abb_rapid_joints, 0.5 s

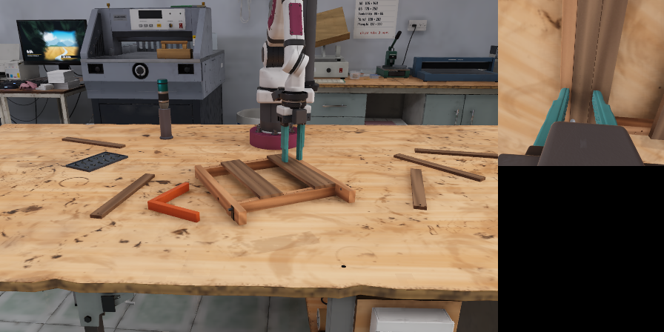R joints -8 28 132 -7 24 -23, 290 40 45, 0 0 -100, 43 -90 0, 32. Camera 1349 -32 384, -94 -4 -33, -4 100 -1
MoveAbsJ [-8.1,28.1,131.6,-6.6,23.6,-22.6], vmax, fine, tool0;
g_MoveTo 32.2;

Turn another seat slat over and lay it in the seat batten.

MoveAbsJ [-18.7,19.9,133.7,-7.0,23.9,-4.6], vmax, fine, tool0;
g_MoveTo 40.2;
